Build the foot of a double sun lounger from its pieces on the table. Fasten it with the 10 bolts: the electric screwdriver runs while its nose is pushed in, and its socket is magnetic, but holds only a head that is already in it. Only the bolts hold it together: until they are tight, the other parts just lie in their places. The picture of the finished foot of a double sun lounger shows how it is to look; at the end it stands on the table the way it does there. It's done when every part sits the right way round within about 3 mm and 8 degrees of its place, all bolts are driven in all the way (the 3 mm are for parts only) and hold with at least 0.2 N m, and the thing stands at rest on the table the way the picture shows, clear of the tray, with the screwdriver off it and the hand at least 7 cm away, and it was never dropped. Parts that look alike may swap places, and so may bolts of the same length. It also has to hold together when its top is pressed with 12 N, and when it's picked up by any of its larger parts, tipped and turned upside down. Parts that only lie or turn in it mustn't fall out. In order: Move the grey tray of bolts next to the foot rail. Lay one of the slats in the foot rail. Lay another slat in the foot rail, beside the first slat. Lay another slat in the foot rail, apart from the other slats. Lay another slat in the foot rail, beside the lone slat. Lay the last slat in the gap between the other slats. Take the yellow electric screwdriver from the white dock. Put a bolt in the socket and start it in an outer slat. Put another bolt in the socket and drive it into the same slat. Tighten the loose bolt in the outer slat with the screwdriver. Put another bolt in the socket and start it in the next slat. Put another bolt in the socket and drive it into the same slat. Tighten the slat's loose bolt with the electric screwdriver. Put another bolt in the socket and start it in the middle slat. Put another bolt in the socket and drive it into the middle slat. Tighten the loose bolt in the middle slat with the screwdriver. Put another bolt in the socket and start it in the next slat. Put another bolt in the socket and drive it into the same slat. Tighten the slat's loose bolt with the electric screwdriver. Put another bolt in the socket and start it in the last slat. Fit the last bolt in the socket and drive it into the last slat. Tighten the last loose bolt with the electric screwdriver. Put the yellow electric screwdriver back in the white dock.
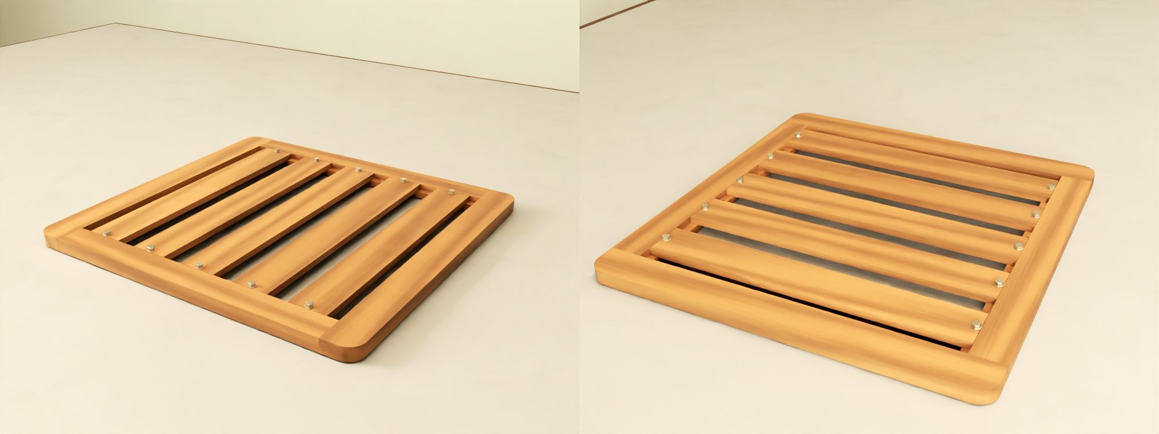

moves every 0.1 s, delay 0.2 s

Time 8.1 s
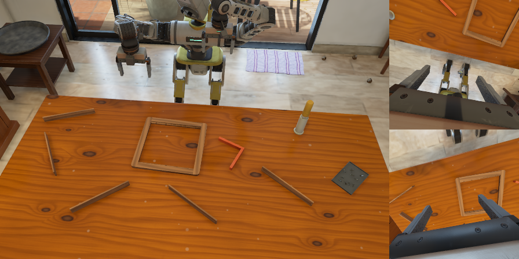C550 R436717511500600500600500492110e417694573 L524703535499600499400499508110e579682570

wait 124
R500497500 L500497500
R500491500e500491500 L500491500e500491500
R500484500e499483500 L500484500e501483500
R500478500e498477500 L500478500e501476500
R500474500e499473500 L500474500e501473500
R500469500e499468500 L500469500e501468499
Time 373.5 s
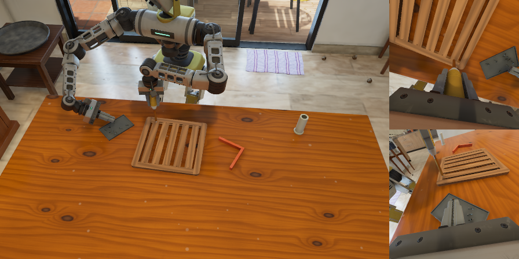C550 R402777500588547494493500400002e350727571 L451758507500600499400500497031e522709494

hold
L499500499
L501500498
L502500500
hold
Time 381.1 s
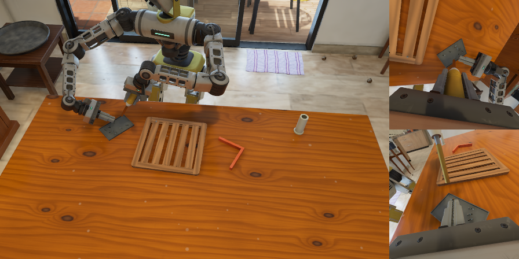C550 R402777500588547494493500400002e350726571 L422745498451587503413451496031e520712494

L492507499
L498504499
hold
hold
hold
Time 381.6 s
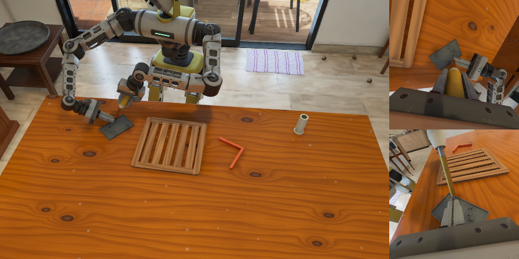C550 R402777500588547494493500400002e350727571 L418748498450586501414450496031e517713494

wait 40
L500500501
L500500502
L500501503
L500501503
L499501502
L499501501
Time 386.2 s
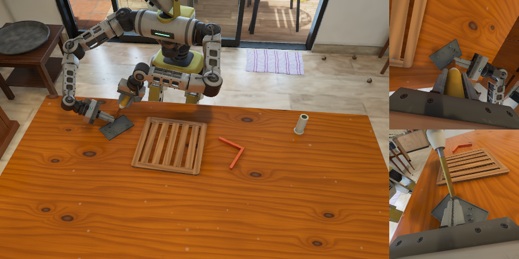C550 R402777500588547494493500400002e350727571 L418748498450586501414450496031e517714494

L499502500
L498503500
L498502500
L498502500
R501498500 L497502500
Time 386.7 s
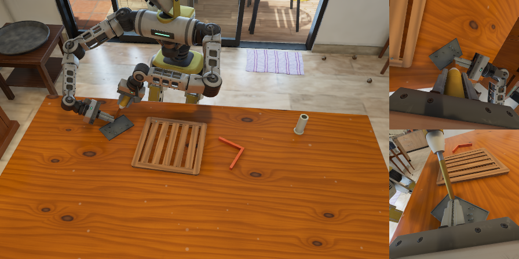C550 R402777500588548494493500400002e350727571 L417749499449586501414450496031e516714494

L497502500
R501498500500499502500 L497502500
R501497500500499506500 L497503500
R501497500500499510500 L497504500
R502497500500500511500 L498504499
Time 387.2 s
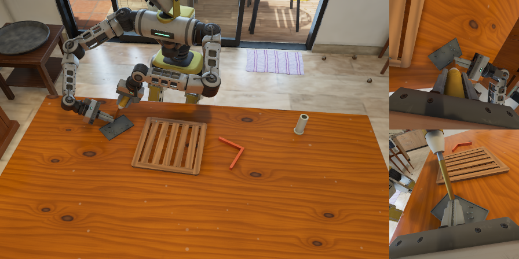C550 R401778500587549494493500400002e349726571 L416750499450587502413450496031e515714494

R502496500500500509500 L498505499
R502496500501499506500 L498505500
R502496500501499503500
L500501500
L501498500
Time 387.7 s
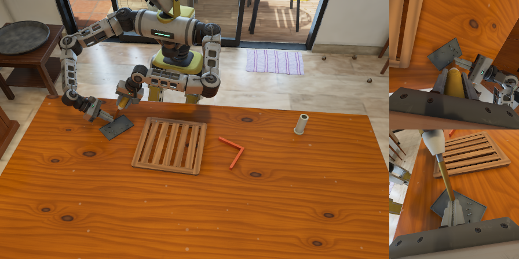C550 R400778500576565495494500400002e348721571 L415751499450586502414450496031e515715494

L502497500
L501498499
hold
hold
R501499500 L500500500
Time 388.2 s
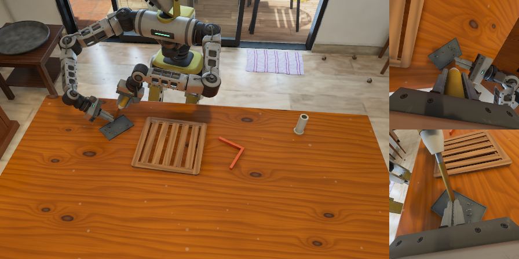C550 R401777500576565496494500400002e348720571 L416750499450586502414450496031e515714494

hold
hold
hold
hold
hold
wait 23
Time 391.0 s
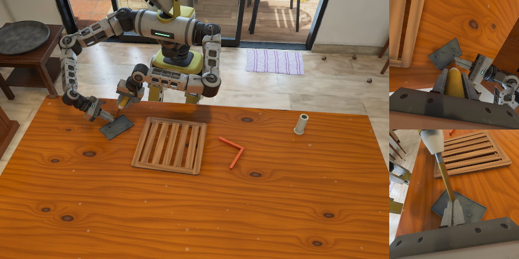C550 R401777500576565496494500400002e348720571 L416750499450586502414450496031e515714494

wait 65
R500499500500500500514
R501500500500500500507
R500501500
hold
hold
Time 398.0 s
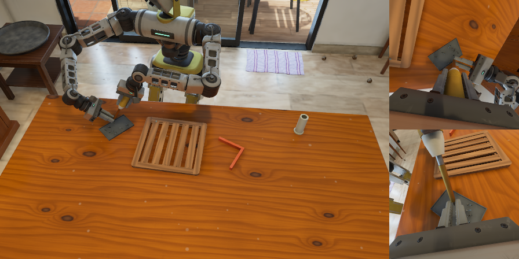C550 R401777500576565496494500400009e348720571 L416750499450587501413450496031e515715494

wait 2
R498499501 L501497500
R496497501 L503493499
R493495501500501502500 L508489495500500499500
R490494500501502504500 L512487490500500497500
R489496500503503508500 L516490480500500494500
R490500500506504513500 L519494467499500491500
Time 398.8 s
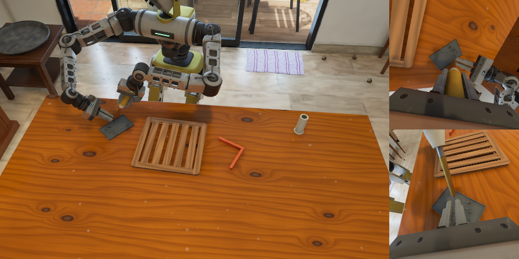C550 R399775500575566495493500400007e347720571 L418747498451587501413451496031e516713494

R492504500508507519500 L520498457499500489500
R494508500509509523500 L520500453500500488500
R495510500508511525500e504477487 L520501453499500487500
R494510500507511526500 L520501452499500486500
R494509500506512526500 L520502452499500486500
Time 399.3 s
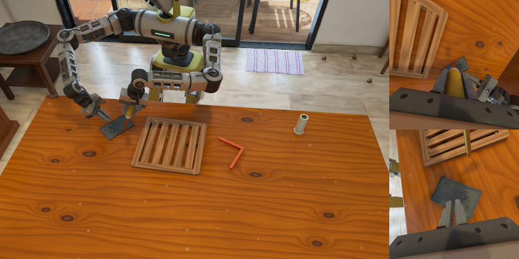C550 R395777500551586497480509402007e347712570 L429745478468595501405468496031e516708493

R495510500505512525500 L519502451499500486500
R495509500504510522500 L518503454498500487500
R496509500502508518500 L517504458498500488500
R497508500501506512500 L514508468498500491500
R499506500501504506500 L509512480499500494500
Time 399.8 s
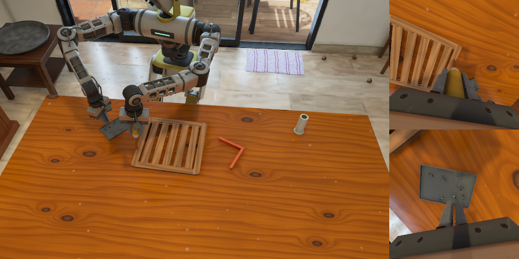C550 R392783500506600499457502410007e353702558 L440747451494600500400494497031e499700496

R500503500 L504513490499500497500
L501511496
L500506499
hold
hold
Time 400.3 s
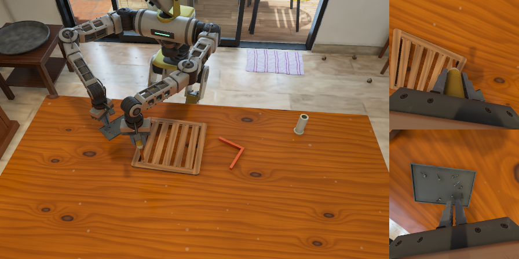C550 R391784500501600500454500411007e355702556 L443753445500600499400500497031e492701498

hold
hold
hold
hold
hold
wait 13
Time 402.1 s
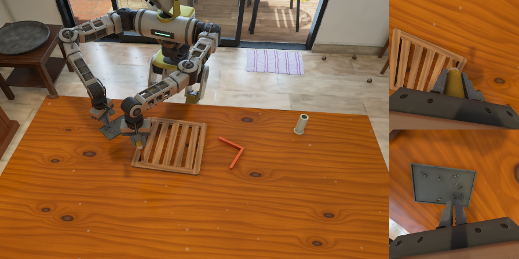C550 R391784500501600500454501411007e355702556 L443753445500600499400500497031e492702498

hold
hold
hold
hold
hold
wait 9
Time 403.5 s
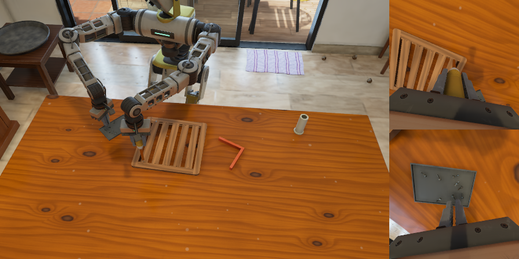C550 R391784500501600500454501411007e355702556 L443753445500600499400500497031e492702498

hold
hold
hold
hold
hold
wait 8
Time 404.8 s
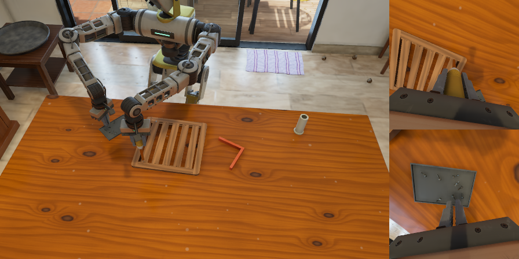C550 R391784500501600500454501411007e355702556 L443753445500600499400500497031e492702498

L500500500
L500502501
L500504503
L500505504
L500505504
L501504502
L501503500
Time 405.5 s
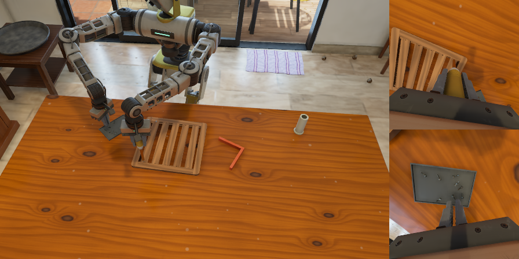C550 R392784500501600500454501411007e355702556 L443755446500600499400500497031e495703497

L500503500
hold
L500501500
L500501500
hold
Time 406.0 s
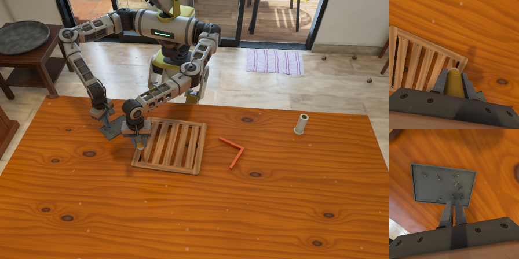C550 R391784500501600500454501411007e355702556 L443757446500600499400500497031e495704497

hold
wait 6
L501500500
L502501500
L500501500
L498500501
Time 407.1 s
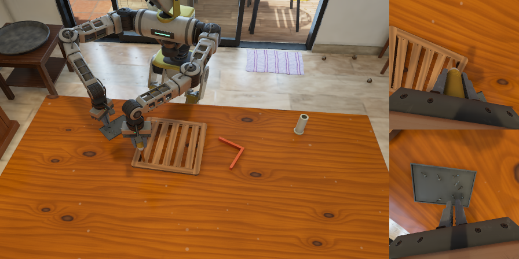C550 R391784500501600500454501411007e355702556 L443757446500600499400500497031e495704497

L498500501
L501500498
L502500498
L501499501
L499499502
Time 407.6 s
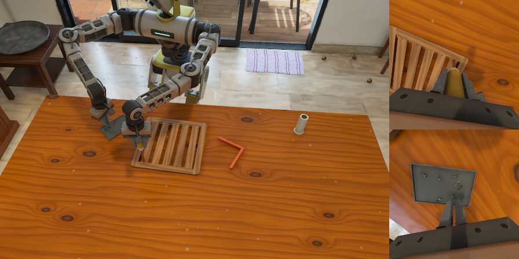C550 R391784500501600500454501411007e355702556 L443758446500600499400500497031e495705497

L497500500
L498500499
L500500500
L502500500
hold
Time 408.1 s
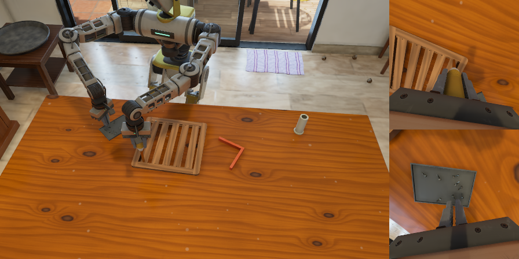C550 R391784500501600500454501411007e355702556 L442758446500600499400500497031e494705497

hold
hold
hold
hold
hold
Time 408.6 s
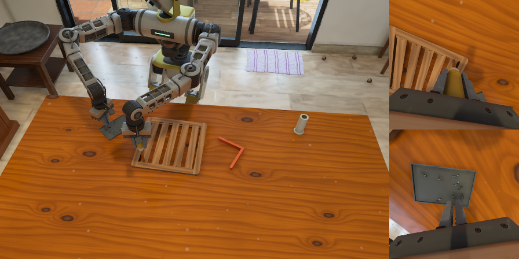C550 R391784500501600500454501411007e355702556 L443758446499600499400499497031e495705497

hold
hold
hold
hold
hold
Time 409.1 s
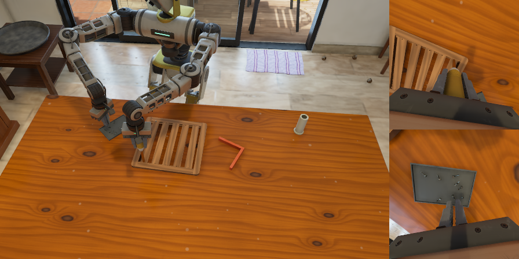C550 R391784500501600500454501411007e355702556 L443758446499600499400499497031e495705497

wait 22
R499501500500501500500
R499503501500504500500 L500500500
R500506501500507500500 L500501500
R500508501500509501500
R500509501500509501500
R501508501499507500500
R501507501
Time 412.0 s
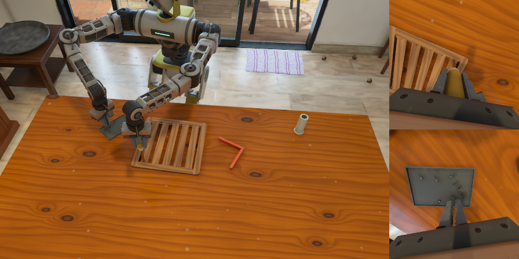C550 R391787501500600500444500417007e355703556 L443758446499600499400499497031e495705497

R500506500500501500500
R499504499
R500503499
R500503500
hold
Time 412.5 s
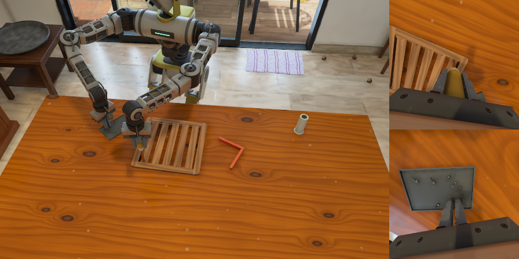C550 R391790501500600500441500420007e355705556 L443758446499600499400499497031e495705497

hold
R500501500500500500493
hold
hold
hold
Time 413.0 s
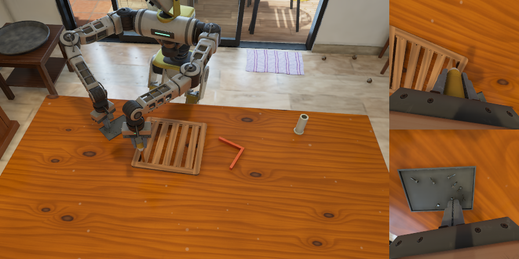C550 R391791501500600500441500420001e355706556 L443758446499600499400499497031e495705497

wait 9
R500499500
R500496499 L500502500
R500491499500500499500 L501504500
R501485499500499497500 L501505500
R502483499499497493500 L501505500
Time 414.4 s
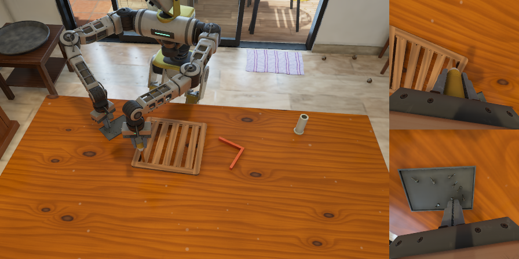C550 R391789501500600500441500420002e355705556 L443759446499600499400499497031e495705497

R505486499498493487500
R508490499497489480500
R510494499496487475500 L501505499500500499500
R510495499494486473500
R510495499492486472500
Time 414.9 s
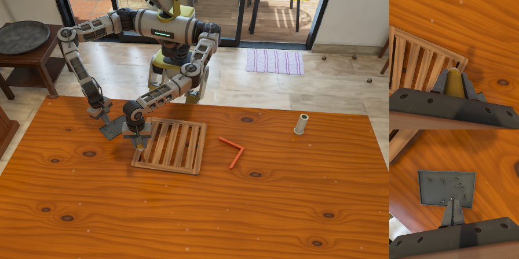C550 R393783500519598498450508414002e351705562 L443759446499600499400499497031e495705497

R510495499491487473500
R510495499489487473500 L501505500
R509494499488488472500
R508493499488490474500
R507494499488492477500e504519502
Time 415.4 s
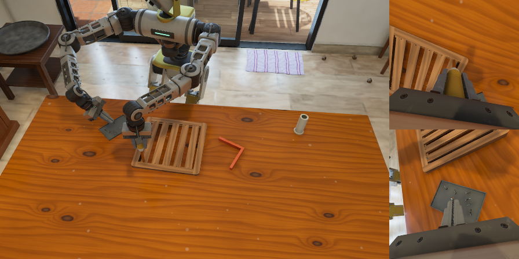C550 R399779500568573496481512402002e348720570 L443759446499600499400499497031e495705497

R505495500491495484500
R503497500495497490500 L501504500
L501504500
R501501499499499499500 L501505500
hold
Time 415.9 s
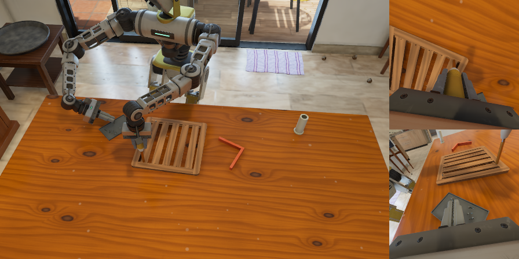C550 R402777500587548494493500400002e349726571 L443759446499600499400499497031e495706497

hold
L501505500
hold
hold
L501505500
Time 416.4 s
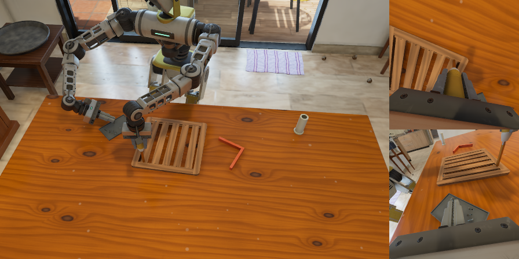C550 R402777500588547495494500400002e350727571 L443760446499600499400499497031e495706497

hold
L501505500
hold
hold
L501505500
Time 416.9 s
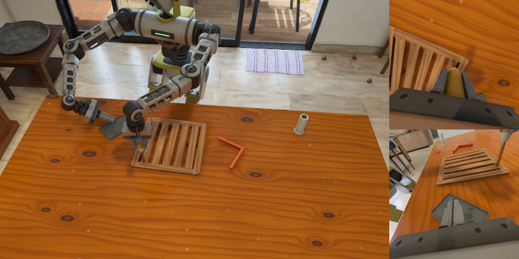C550 R402777500588547495494500400002e350727571 L443760446499600499400499497031e495706497

R500500500
hold
L501505500
hold
hold
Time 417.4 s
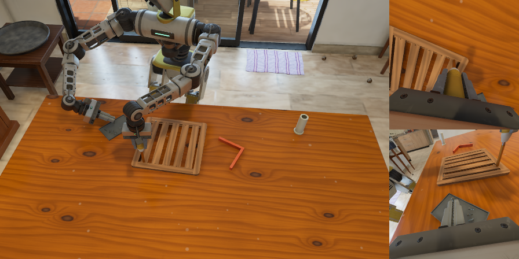C550 R402777500588547495494500400002e350727571 L443760446499600499400499497031e495706497

L501505500
L501506500
hold
hold
hold
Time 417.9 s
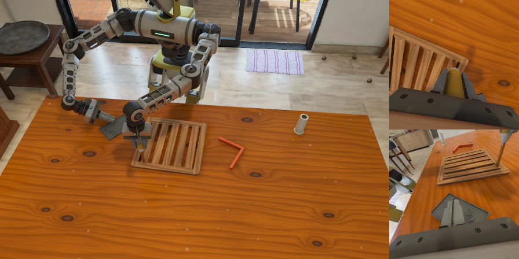C550 R402777500588547495494500400002e350727571 L443760446499600499400499497031e495706497

hold
hold
L502506501
hold
L502506500
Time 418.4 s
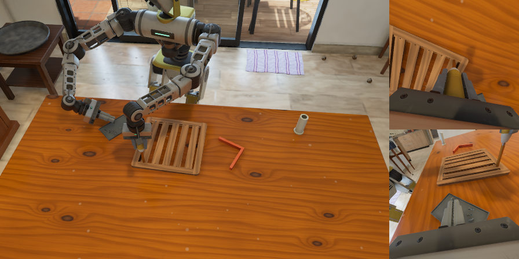C550 R402777500588547495494500400002e350727571 L443761446499600499400499496031e495706497

hold
hold
hold
L501505500
L501501500
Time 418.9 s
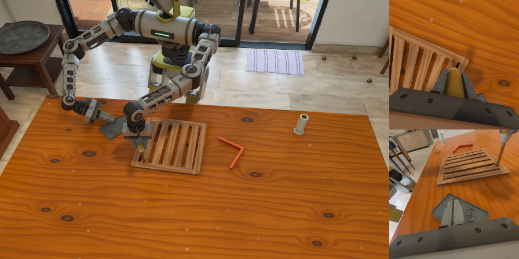C550 R402777500588547495494500400002e350727571 L443761446499600499400499497031e496706497

L501499499
L501504499
L502509500
L502509500
L502508500
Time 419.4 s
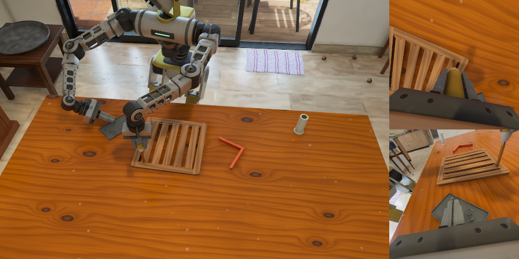C550 R402777500588547495494500400002e350727571 L443760446499600499400499497031e495706497

hold
hold
hold
hold
hold
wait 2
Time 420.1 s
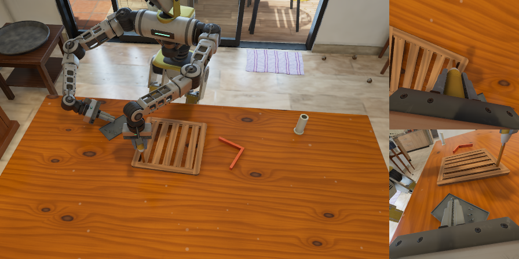C550 R402777500588547495494500400002e350727571 L443761446499600499400499497031e495706497

hold
L501506500
L501502499
L500499500499500499500
L501499503495500499500
L502500508491500500500
L504502512486500502500
L504503516483500503500
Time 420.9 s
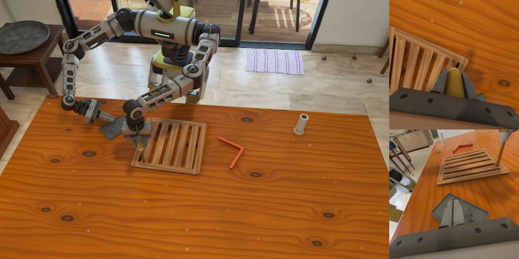C550 R402777500588547495494500400002e350727571 L443760448500600494400499497031e498706496

L504505518481500503500
L504506518482500502500
L504506517484500502500
L503504514487499502500
L502500509494499501500
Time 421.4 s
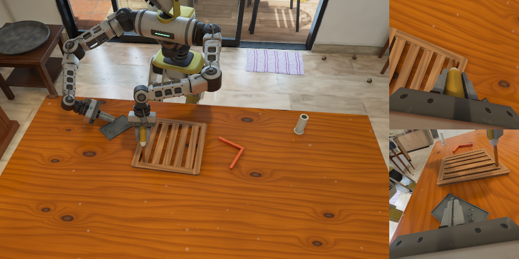C550 R402777500588547495494500400002e350727571 L444761457494591460400493499031e519706493

L501494504499500500500
L500488504501500500500
L501484510502500500500
L502484521506500499500
L504487532510500498500
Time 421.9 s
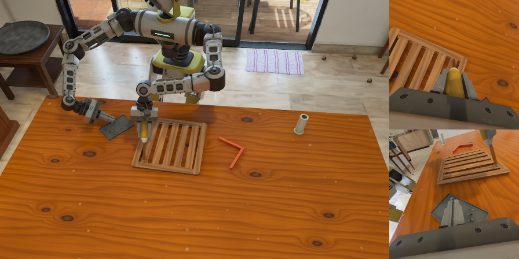C550 R402777500588547495494500400002e350727571 L445758462493590456400492499031e521704493

L505492542512500498500
L506495548514500498500
L506495551515500498500
L506494552515500498500
L507494551515500497500
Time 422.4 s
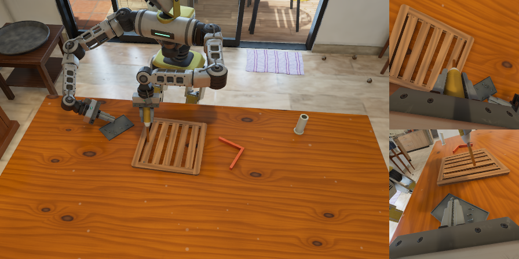C550 R402777500588547495494500400002e350727571 L447754481496597474400495498031e522703493

L507496547514500497500
L506500537511500498500
L504504525508500499500
L503505513
L502504505
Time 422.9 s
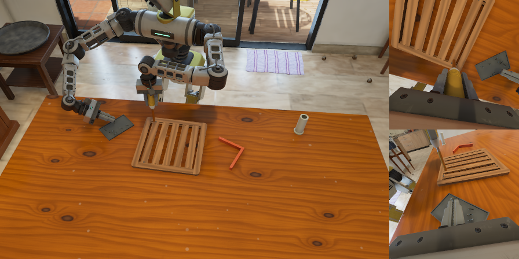C550 R402777500588547495494500400002e350727571 L450753505499600498400499497031e522704493

L501502502
L500501501
hold
hold
hold
hold
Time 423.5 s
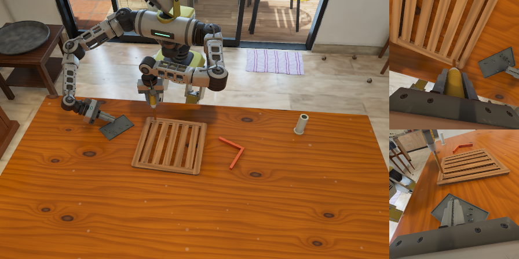C550 R402777500588547495494500400002e350727571 L451754506500600499400500497031e522705493

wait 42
L500501500
L501502501
L501503501
L501504501
L500505501
L500504501
L500503500
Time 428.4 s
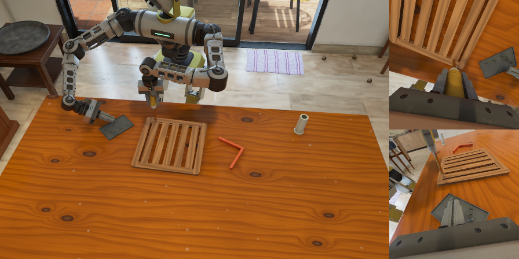C550 R402777500588547495494500400002e350727571 L451756506500600499400500497031e522706493

L501503500
L501503500
L500503500
L500504500
L501504500
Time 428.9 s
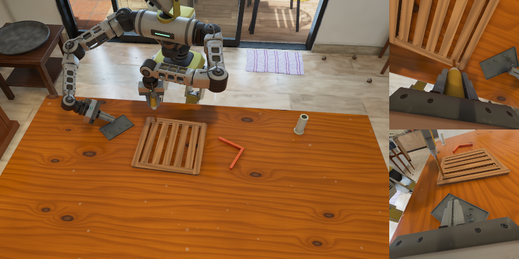C550 R402777500588547495494500400002e350727571 L451758507499600499400499497031e523707493

L501505500
L502505500
L502505500
hold
hold
